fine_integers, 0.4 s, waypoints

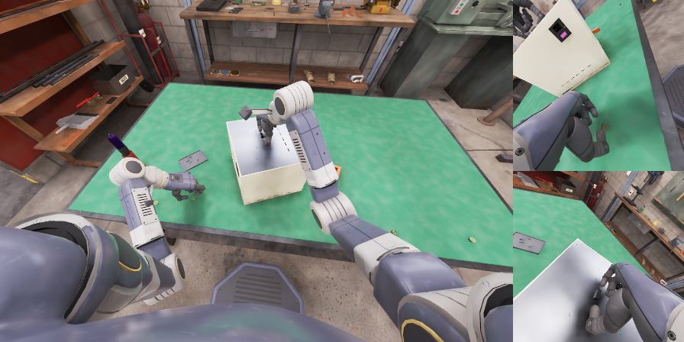R 554 45 957, -2 6 -100, 92 39 1, 24, tips 17 18 106, 17 72 107, 6 43 74, -10 40 66, -22 39 57. L 376 295 780, 0 -1 -100, -50 87 -1, 14, tips 17 -26 106, 18 -67 108, 6 -44 74, -10 -40 66, -22 -39 60. Base. Camera 105 10 1381, 57 7 -82, 13 -99 0
55359,4491,95667,-17071,-25744,-660,2447,1704,1805,10614,1696,7166,10743,647,4337,7364,-984,4012,6570,-2159,3902,5717,37607,29545,78042,-8128,30340,-86,1430,1708,-2620,10641,1752,-6732,10793,641,-4368,7396,-970,-4033,6620,-2152,-3906,5968,0,0,0

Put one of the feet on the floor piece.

55271,4604,96246,-17071,-25745,-669,2099,1687,2182,10620,1715,7197,10780,649,4339,7374,-989,4020,6540,-2081,3895,5911,37611,29557,78032,-8126,30337,-62,1444,1769,-2606,10694,1753,-6738,10799,642,-4371,7408,-973,-4042,6652,-2124,-3930,6012,-1,0,0
